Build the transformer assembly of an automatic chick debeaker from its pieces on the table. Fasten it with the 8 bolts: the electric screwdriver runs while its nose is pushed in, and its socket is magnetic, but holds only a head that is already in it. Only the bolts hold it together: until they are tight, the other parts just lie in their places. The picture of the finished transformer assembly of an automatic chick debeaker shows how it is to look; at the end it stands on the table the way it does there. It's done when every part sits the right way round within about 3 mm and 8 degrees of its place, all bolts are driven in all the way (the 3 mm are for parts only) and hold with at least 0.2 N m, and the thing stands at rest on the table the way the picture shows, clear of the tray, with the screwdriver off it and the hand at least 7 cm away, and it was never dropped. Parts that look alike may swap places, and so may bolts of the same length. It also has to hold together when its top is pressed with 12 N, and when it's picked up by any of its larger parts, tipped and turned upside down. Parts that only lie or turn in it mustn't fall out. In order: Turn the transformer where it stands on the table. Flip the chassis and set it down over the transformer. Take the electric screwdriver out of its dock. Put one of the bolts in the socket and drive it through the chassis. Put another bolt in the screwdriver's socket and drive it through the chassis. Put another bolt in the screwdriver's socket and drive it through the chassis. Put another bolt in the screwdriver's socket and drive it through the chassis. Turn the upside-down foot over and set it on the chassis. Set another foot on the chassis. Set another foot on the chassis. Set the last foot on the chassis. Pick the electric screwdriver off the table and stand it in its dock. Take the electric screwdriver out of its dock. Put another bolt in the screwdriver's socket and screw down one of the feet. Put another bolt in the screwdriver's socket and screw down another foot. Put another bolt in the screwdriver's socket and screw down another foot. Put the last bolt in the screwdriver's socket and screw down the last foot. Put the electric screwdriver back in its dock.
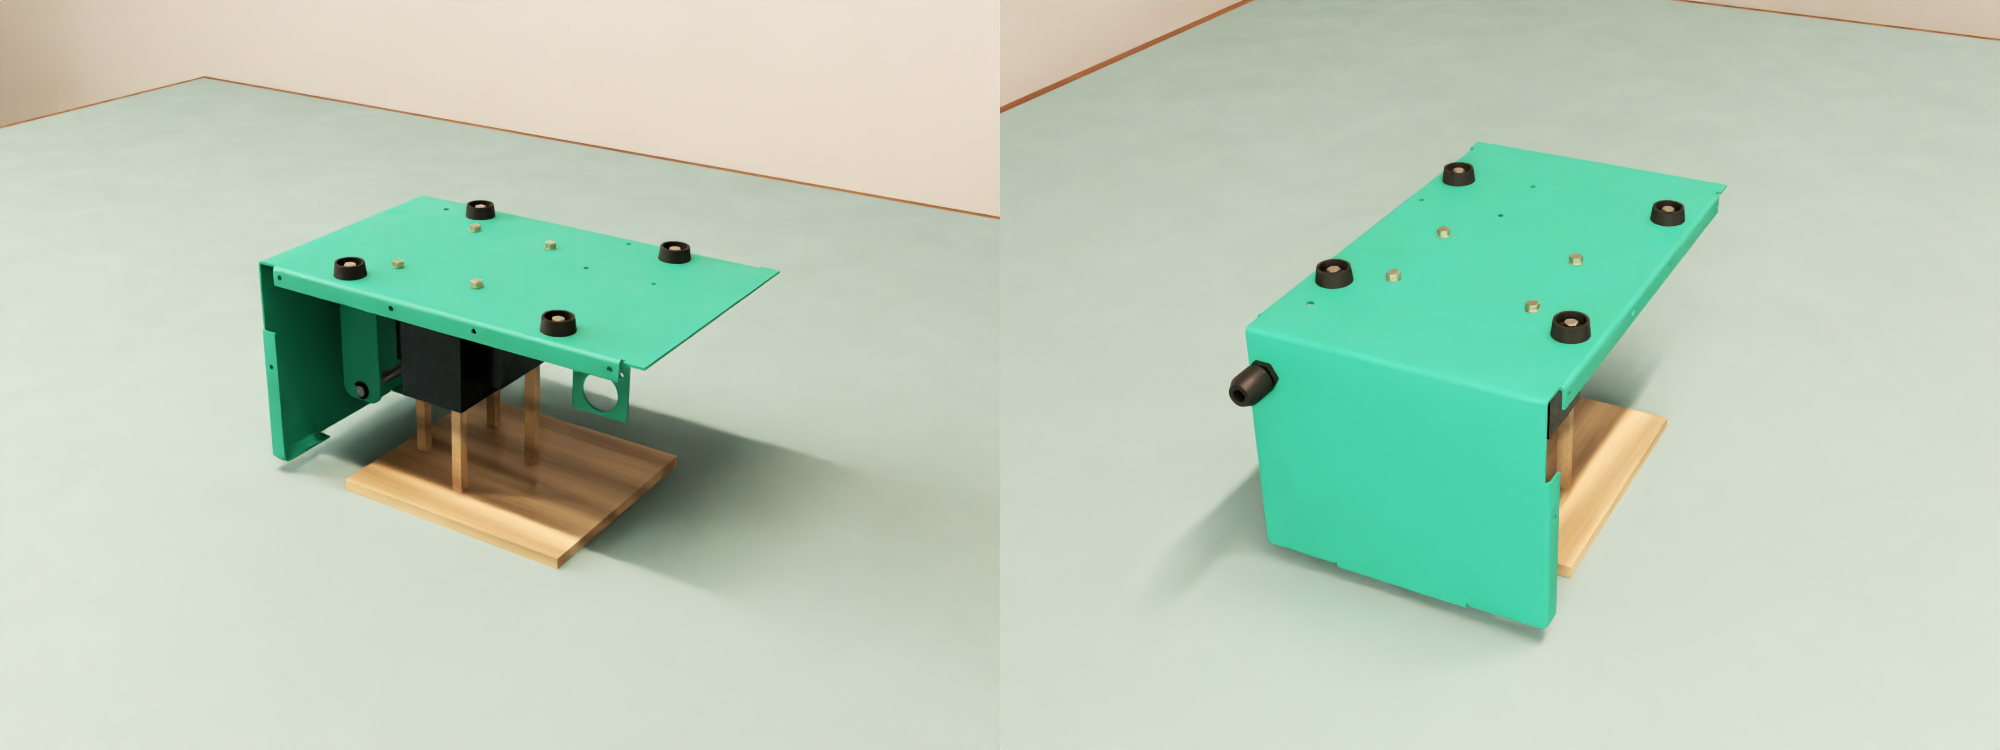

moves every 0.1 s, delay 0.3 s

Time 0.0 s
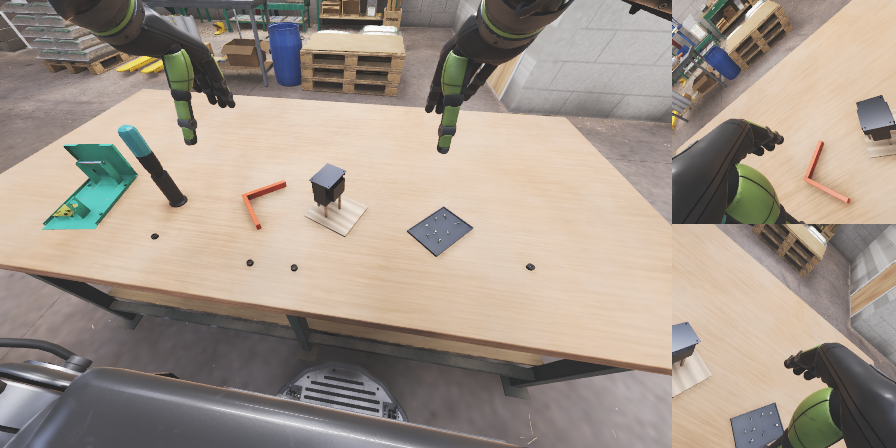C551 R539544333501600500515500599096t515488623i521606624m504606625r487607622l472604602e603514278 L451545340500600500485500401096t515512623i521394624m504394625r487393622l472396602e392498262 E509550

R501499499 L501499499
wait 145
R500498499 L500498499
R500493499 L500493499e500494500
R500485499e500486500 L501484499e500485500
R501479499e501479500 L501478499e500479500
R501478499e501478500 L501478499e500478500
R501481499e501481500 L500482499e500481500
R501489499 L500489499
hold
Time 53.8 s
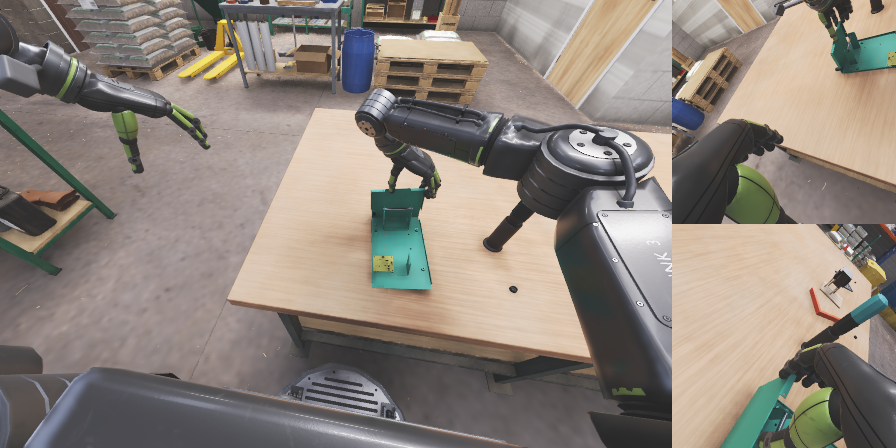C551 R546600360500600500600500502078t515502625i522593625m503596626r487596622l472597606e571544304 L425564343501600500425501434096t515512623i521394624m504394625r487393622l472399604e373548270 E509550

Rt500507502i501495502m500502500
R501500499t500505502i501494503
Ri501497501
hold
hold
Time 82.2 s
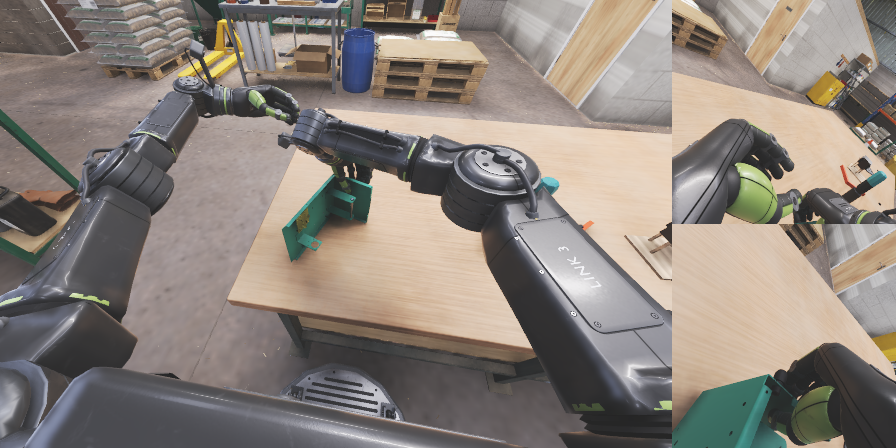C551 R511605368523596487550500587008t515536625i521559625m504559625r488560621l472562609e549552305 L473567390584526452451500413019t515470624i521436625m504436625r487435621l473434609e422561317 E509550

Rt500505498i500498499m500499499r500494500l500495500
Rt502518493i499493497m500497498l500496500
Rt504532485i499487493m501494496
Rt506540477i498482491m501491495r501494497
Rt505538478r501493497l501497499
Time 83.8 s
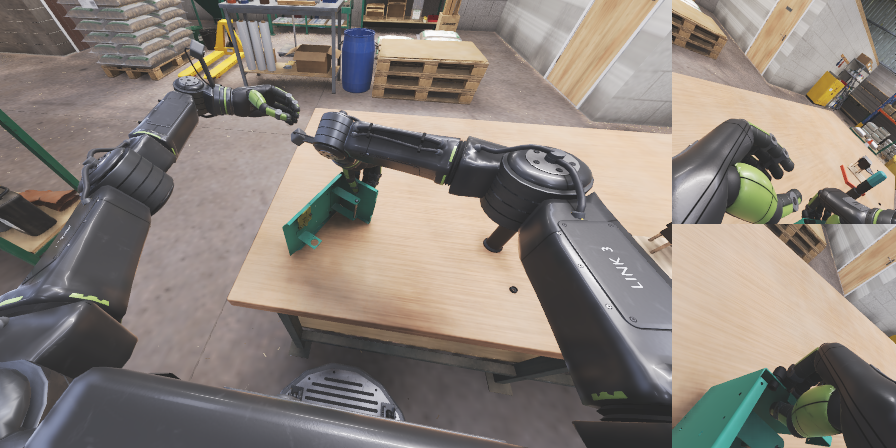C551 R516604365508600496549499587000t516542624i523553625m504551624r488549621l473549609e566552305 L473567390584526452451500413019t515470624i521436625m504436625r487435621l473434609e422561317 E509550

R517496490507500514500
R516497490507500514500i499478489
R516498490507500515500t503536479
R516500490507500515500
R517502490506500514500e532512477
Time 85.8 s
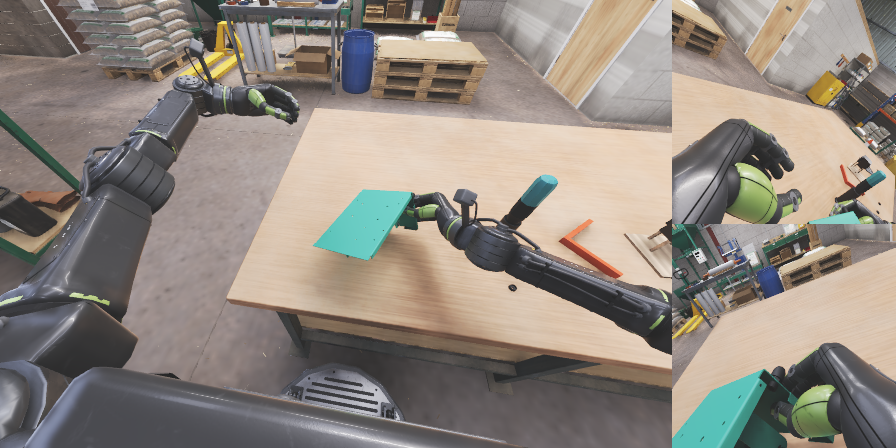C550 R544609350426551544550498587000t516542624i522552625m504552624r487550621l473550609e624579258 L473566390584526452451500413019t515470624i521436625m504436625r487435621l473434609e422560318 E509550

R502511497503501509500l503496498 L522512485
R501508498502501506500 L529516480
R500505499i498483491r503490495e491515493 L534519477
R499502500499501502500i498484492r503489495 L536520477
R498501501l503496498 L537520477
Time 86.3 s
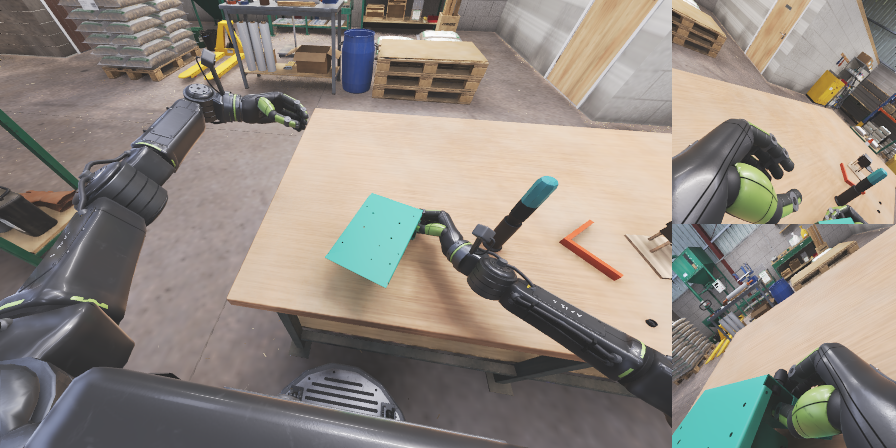C551 R547616347417529548549499587000t515542624i521551624m503552625r486552622l472552610e620595244 L480571386584526452450500413019t515470624i521436625m504436625r487435621l473434609e416566315 E509550

Rr501490495 L537520477
L535521479
L531523481
Rr502489494 L525524485
L518524488
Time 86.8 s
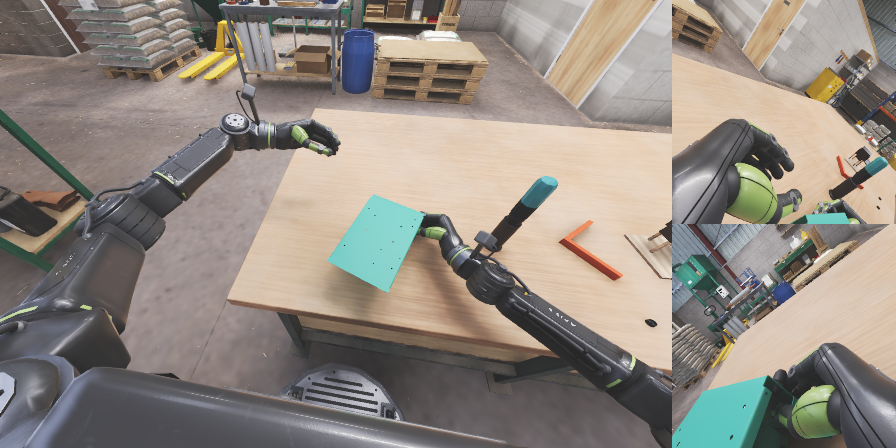C551 R548617347416526548550498587000t515542624i521551624m503552625r488553623l473553609e618599241 L500582375584526452451500413019t515470624i521436625m504436625r487435621l473434609e412577310 E509550

L512525492
L507525496e506511497
Ri498485492 L504526497
Rm501493497 L502527498
L502524498
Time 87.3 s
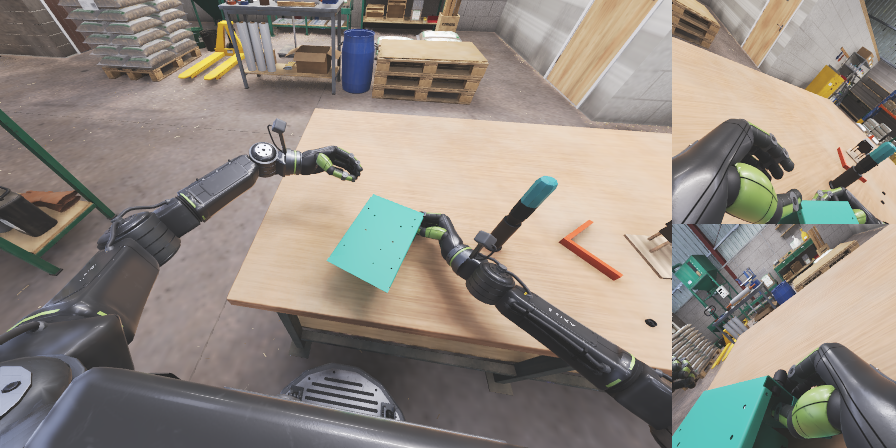C551 R548617347416526548550498587000t515542624i521551624m503552625r487552622l473553609e618599241 L512596367584526452451500413019t515470624i521436625m504436625r487435621l473434609e416586308 E509550

Ri495486493 L502520498
L501515498
L501510498
Rt504537480r503488494l503496498 L500506499
hold
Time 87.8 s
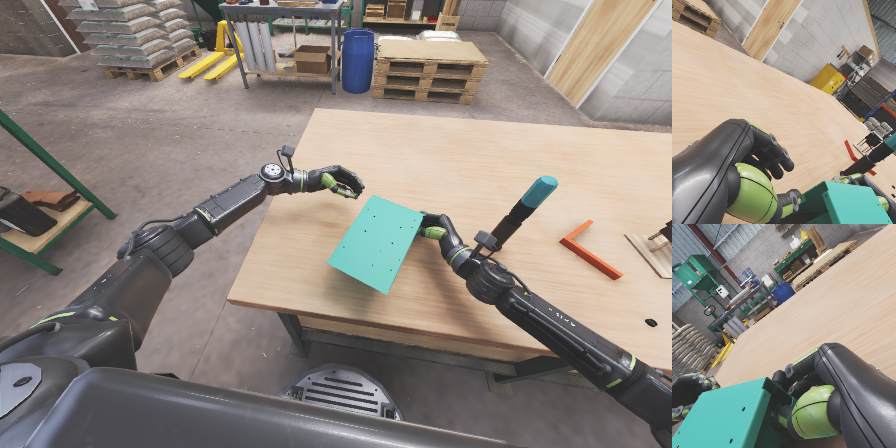C551 R548617347416526548550499587000t515541624i524550624m504552625r487552622l473553609e618599241 L514609366584526452451500413019t515470624i521436625m504436625r487435621l473434609e420592306 E509550

Rr502489494
Rr501490494
Ri501486493l502497498
hold
hold
Rl501497499
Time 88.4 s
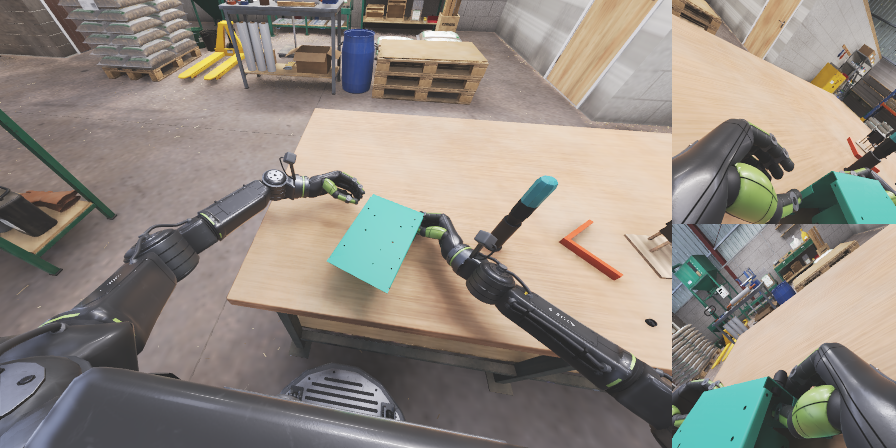C550 R548617347416526548550498587000t514541624i520551624m504552625r488553622l473553609e618599241 L515613366584526452451500413019t515470624i521436625m504436625r487435621l473434609e421594306 E509550

Ri499486494
Rt505536480
hold
Ri502485493
hold
Ri500486493
Ri494488494
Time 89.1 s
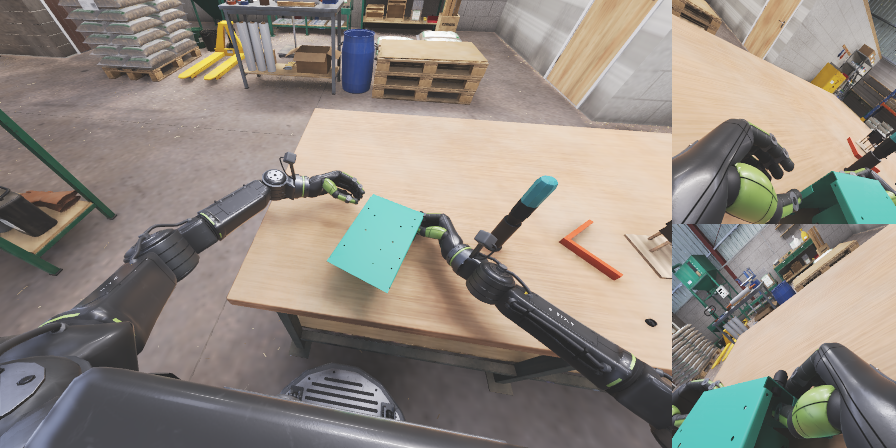C550 R548617347416526548550499587000t514542624i517551624m504552625r488553622l473553609e618599241 L515613366584526452451500413019t515470624i521436625m504436625r487435621l473434609e421594306 E509550

Rt504537479 L499499499
hold
Rt505536480
hold
hold
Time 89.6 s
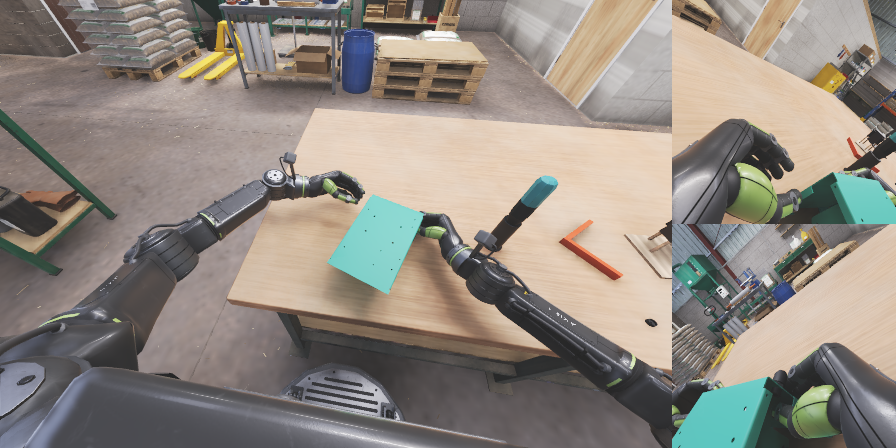C550 R548617347416526548550498587000t514541624i520551624m504552625r488553622l473553608e618599241 L515613366584526452451500413019t515470624i521436625m504436625r487435621l473434609e421594306 E509550

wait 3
Rl501496498
Rt506536480
hold
Rl502496499
hold
hold
Ri499488494r501489494
L501499499
L503500497501500499500
L506500495502500498500
L509500493503500498500
L513501490504501498500
L515503488504501498500
Rl501495498 L516503489503500498500e506505498
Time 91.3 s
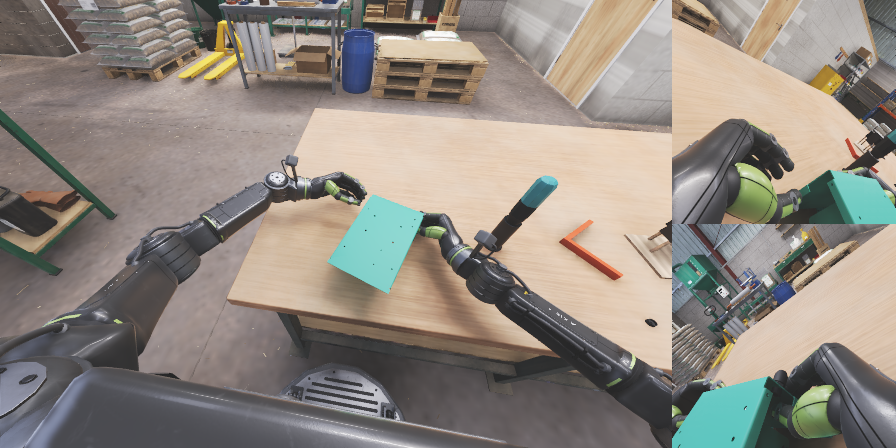C551 R548617347416526548550498587000t514541624i518551624m504552625r487553622l473553609e618599241 L517613365584526453451503413019t515470624i521436625m504436625r487435621l473434609e422595305 E509550

L515503490
L514503491
L512504493
L511502495
L509501496
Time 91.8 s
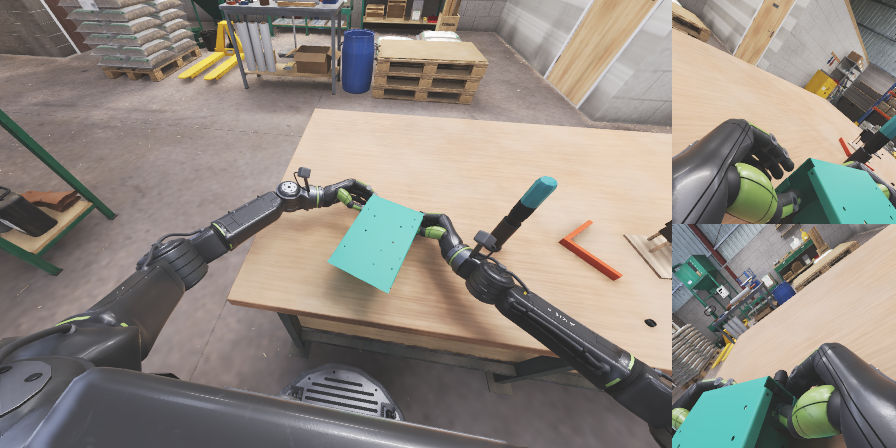C551 R548617347416526548550498587000t514541624i518551624m504552625r487553621l472553609e618599241 L525615359585526454450508414019t515470624i521436625m504436625r487435621l473434609e425598304 E509550

L506501497
L503500498
L502500499
L501499499
hold
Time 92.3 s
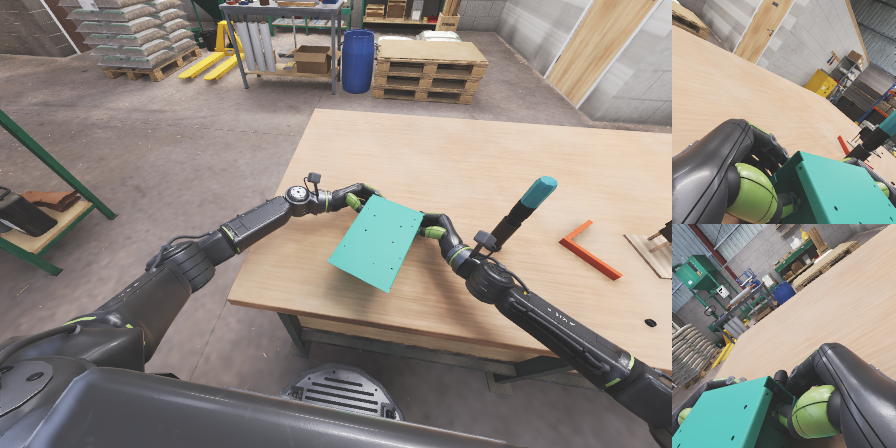C551 R548617347416526548550498587000t514541624i518551624m504552625r487553621l472553609e618599241 L531617357585526454450508414019t515470624i521436625m504436625r487435621l473434609e427600303 E509550

Rl501495498
Ri502488495
hold
Ri500489495r502489494 Lt500496500i500503500m500504500r500505500l500505500
Ri498491496
Rl501495498 Lt500496500i500504500m500504500r500505500l500505500
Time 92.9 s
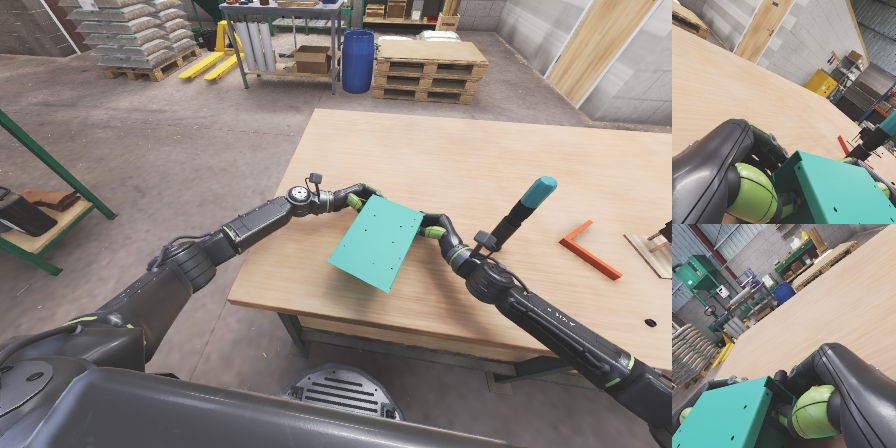C551 R548617347416526548550498587000t515541624i521551624m504552625r487553621l472552609e618599241 L531617357585526454450508414019t515470624i521436625m504436625r487435621l473434609e428600303 E509550

Ri499490495 Lt500496500i500504500m500504500r500505500l500505500
Rt505535481i499490496 Lt500496500i500504500m500504500r500505500l500505500
Rm501493496 Lt500496500i500504500m500504500r500505500l500505500
Lt500496500i500504500m500504500r500505500l500505500
Lt500496500i500504500m500504500r500504500
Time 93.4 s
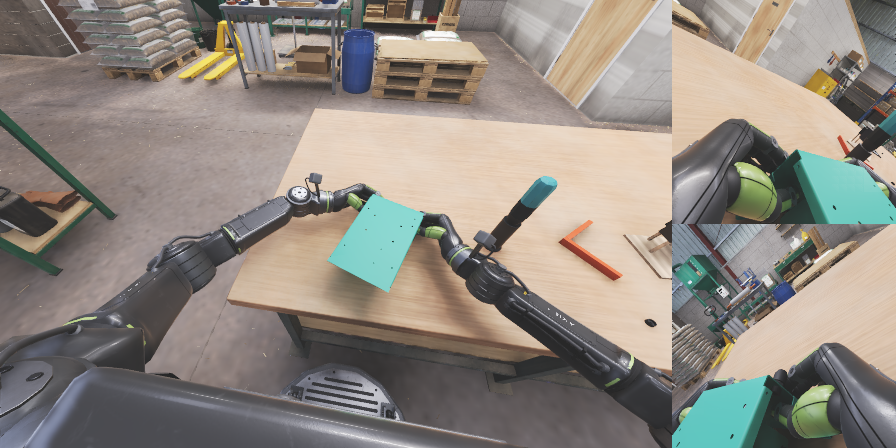C551 R548617347416526548550498587000t515542624i521551624m504552625r486552621l472552609e618599241 L531617357585526454450508414008t515465624i521441625m504442625r487443622l473441609e428600303 E509550

Rr503489494 Lt500501500i500504500m500504500
Rl501495498 Li500504500m500503500
Lt501492497i500502499m500501499r500503500l500502500
L499499499t502476491i499509496m501504498
Rl502494498 Lt504464482i499515492m501508495r501505498
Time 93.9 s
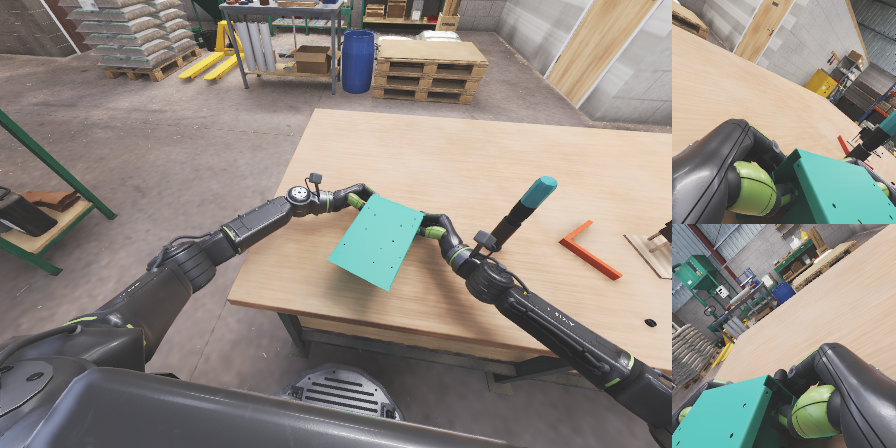C551 R548617347416526548550498587000t515542624i521551625m504552625r487552621l473552609e618599241 L531617357585526454450508414000t515462625i521447625m504448625r487448622l473447609e428600303 E509550

Rt504535481 Lt505462479i499518490m501510494r502508496
Rr501490494 Li497519490m501511494l501503499
hold
Ri499489495
Rl502495498 L499498499
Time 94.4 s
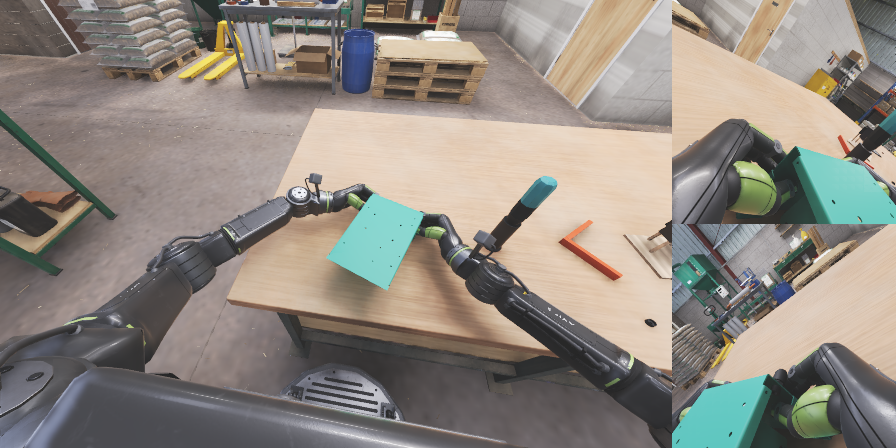C551 R548617347416526548550499587000t515542624i521552625m504552625r488552621l473551609e618599241 L531617357585526454450509414000t516458624i522448624m504448624r488449622l473449610e428600303 E509550

Ll501501499
L499498499500500500500
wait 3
Lr501508496
hold
Rl502494498 Ll501501500
hold
hold
Lr502508496l502502499
Rr502491495
hold
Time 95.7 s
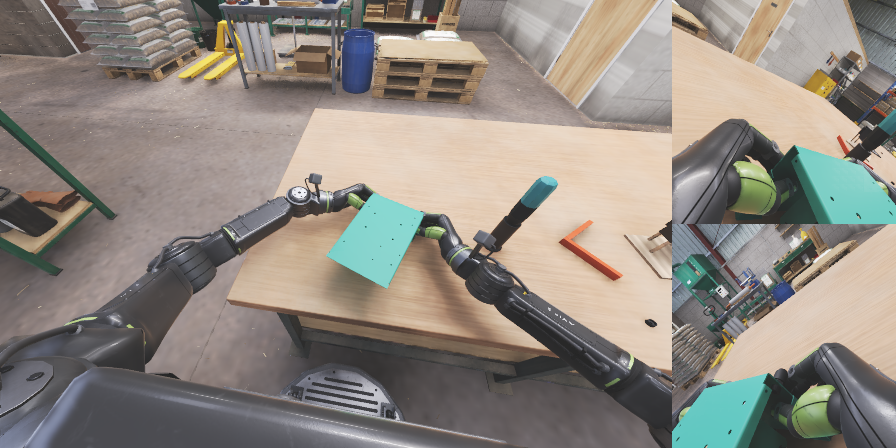C551 R548618347416526549550499587000t515542624i522552625m504552625r487551620l473550609e618599241 L531617357585526454450509414000t515458624i520448624m506448625r487450622l473449609e428600303 E509550

Rm500493497 Ll501501499
Rr501492495l503495497
hold
Ll501500500
hold
Rr501493496 Lt506465479
Lt506465480i499518491l500501500
hold
Lr501509495
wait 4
Rr500494496
hold
hold
Lr502509495
Rr501495497
hold
hold
hold
Rm501492496r500495498
Rr500496498
hold
Rr501495498
hold
hold
Lt507465480m499511494
Lr502510495
Lm499510494
Lm500509495
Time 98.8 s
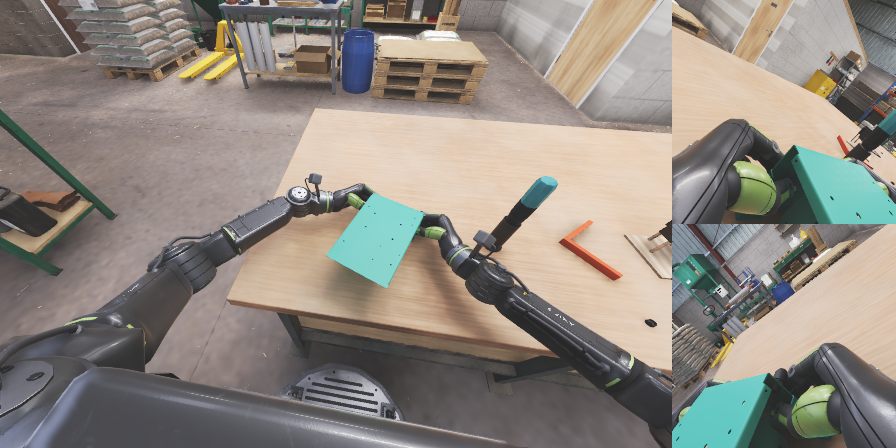C551 R548618347416526548550499587000t515542624i522552625m505552625r488552620l474551608e618599241 L531617357585526454450509414000t515458624i521448625m506448625r487450622l473449609e428600303 E509550

Lm501508496
Lm502507497
Rr500496498 Lm501507496
Lm501509495l500501499
hold
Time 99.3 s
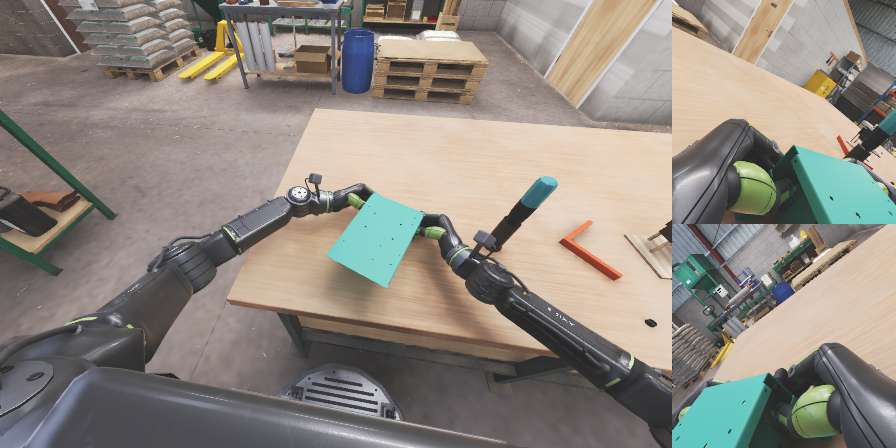C551 R548618347416526548550499587000t515542624i522552625m505552625r488552620l474551608e618599241 L531617357585526454450509414000t515458624i521448625m503448624r487450622l473449609e428600303 E509550

hold
Rt504534481
Rm500491495 Lm500510495r502511494
Lt506465480
Lr503511494
Lm500509495
Lr504512494
Lr503511494
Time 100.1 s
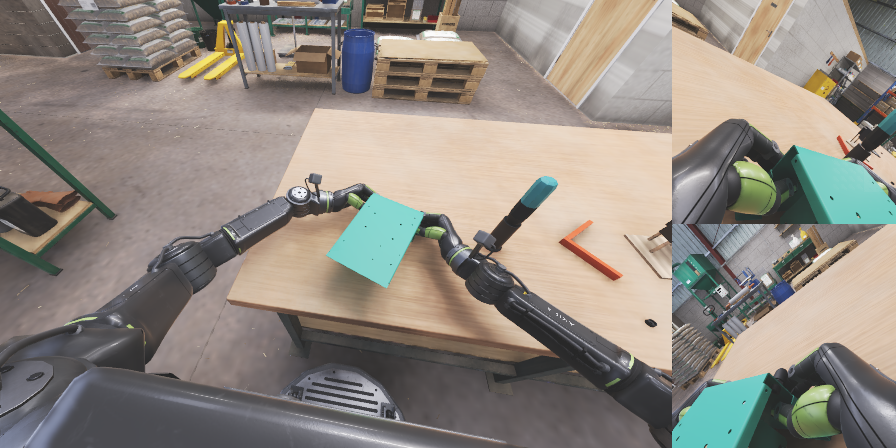C551 R548618347416526548550499587000t515542624i522552625m504552625r488552620l474551608e618599241 L531617357585526454450509414000t515458624i521448625m504448625r485450622l473449608e428600303 E509550

Lm501507496
Lr502510494
Lr501509494l499500500
hold
Lr500508495
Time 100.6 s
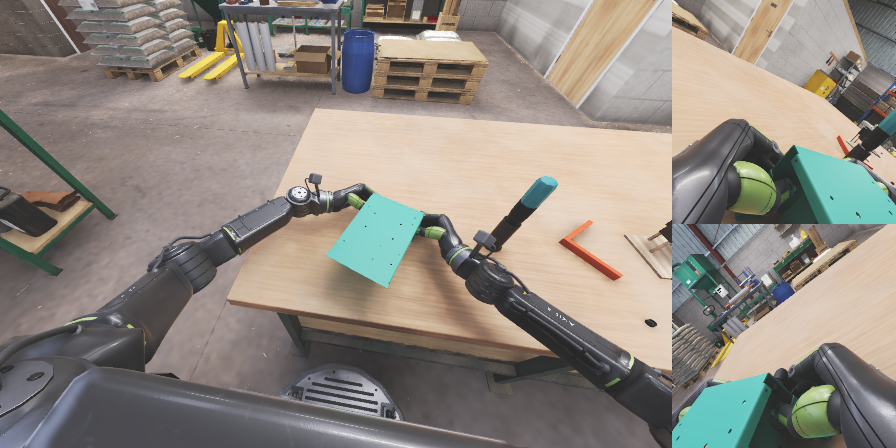C551 R548618347416526548550499587000t515542624i522552625m504552625r488552620l474551608e618599241 L531617357585526454450509414000t515458624i521448625m503448625r489450622l473449608e428600303 E509550

Ll501501500
hold
Rr501497499 Lr502509495
L499498500
R499498500 L499496500l500501500
R499495500 L499493500r501508495
R499491499 L498490499
R499485499e504494503 L499484499
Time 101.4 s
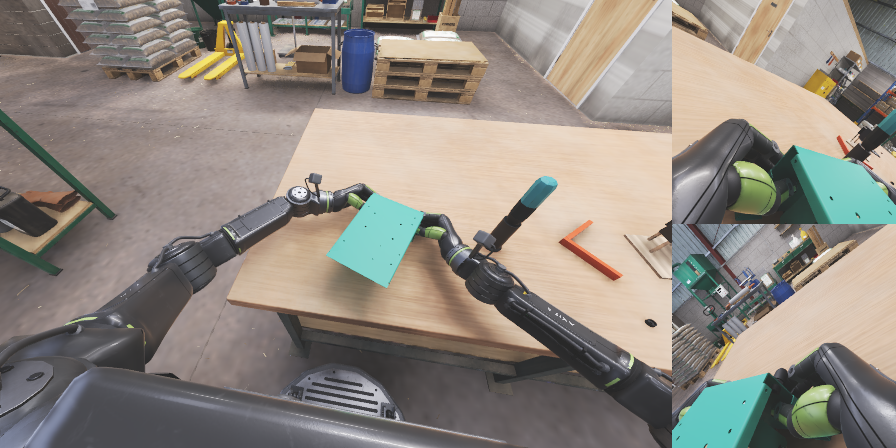C551 R548618347416526548550499587000t515542624i522552625m504552625r488552620l474551608e618599241 L531617357585526453450509414000t515458624i521448625m503448625r488449621l473449609e428600303 E509550

R499479499 L499478499l501502500
R499471500 L499471499
R499466500499500500500 L499466500499500501500e490479510
R497464504499498501500 L496464503499498501500l500501499
R495464509498496501500i498488495 L493464506499496501500r501507496
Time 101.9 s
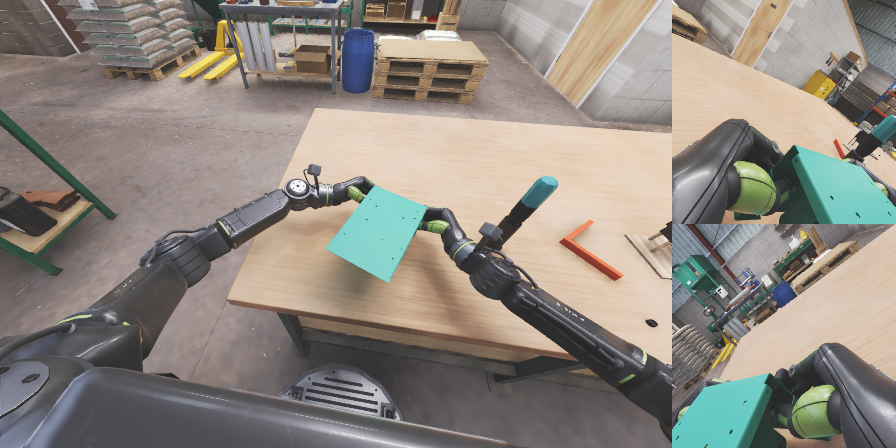C551 R547610347417526549550499587000t515542624i522552625m504552625r488553620l473551608e620596242 L531609357585526454450509414000t515458624i521448625m503448624r488449620l472450609e426598304 E509550

R492468516498494500500 L488467511499494500500
R489471523499492500500 L485471516499491500500e484477505
R486474528499490500500 L482474519500489500500t507466481l501501500
R484475530499488500500 L480475520500488500500
R483476530499488500500 L479476520500487500500
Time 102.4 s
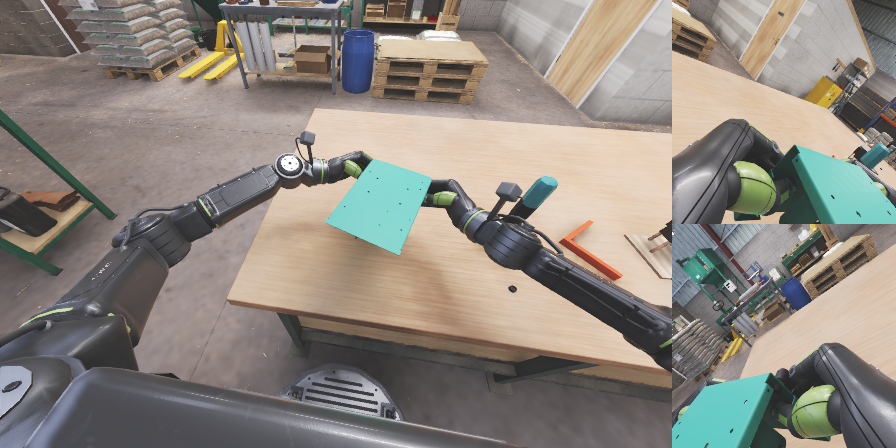C551 R545593352413525542543500590000t515542624i521552625m504552625r488553620l473551608e624583251 L528592361588526459456508411000t515458624i521448625m503448624r487449620l472450609e419587309 E509550

R483475531499488499500 L479474519500487500500
R484477528499490499500 L481476517499489500500r502507497
R487479523499492499500r500497499e476448531 L485479514499490500500
R490485517498494499500m501490495 L489485510500492501500r502506497
R493489511498496499500 L492488506500495500500l500501499
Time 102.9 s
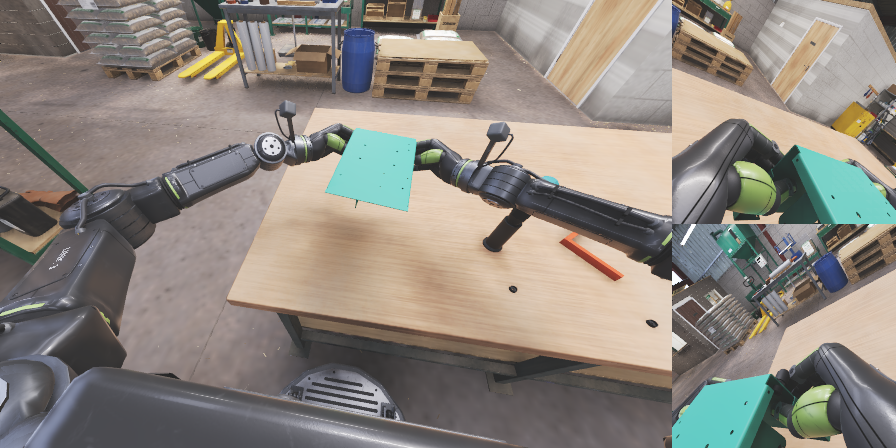C551 R536580368405525521521500598000t515542624i521552625m504552625r488553620l473551608e620560272 L517579373595526480477508403000t515458624i521448625m503448624r487449620l473450609e410574309 E509550

R496494505499498499500 L495493503500497500500m502508496
R499497501
Lr500505497
Lm501509495
Lm500510495
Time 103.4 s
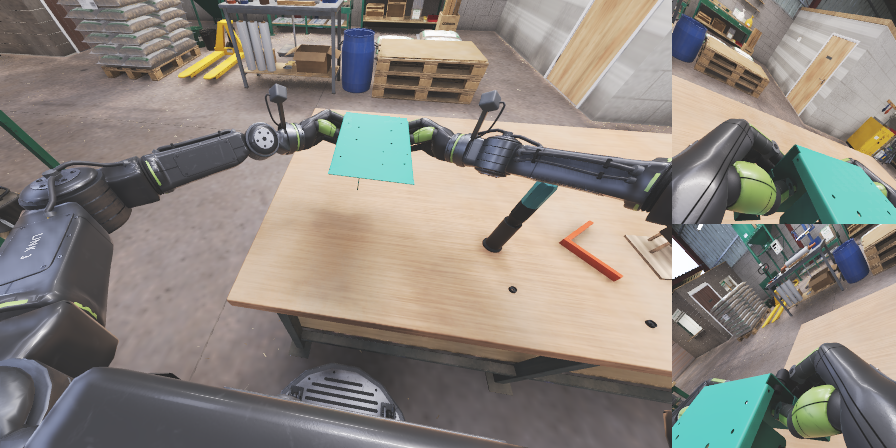C551 R532575375404526511512500599000t515542624i521552625m503552625r488553620l473551608e611543282 L513574378596526490488508401000t515458624i521448625m504448624r489449620l472450609e406563309 E509550

hold
R500496499m502490494 L500495499
R500488499t504534482i499488494e497487502 L500487498m502508496
R500479498e497478502 L499479498m502507497l501502500e501480501
R499475498i499488495e498473502 L499474498m502508496
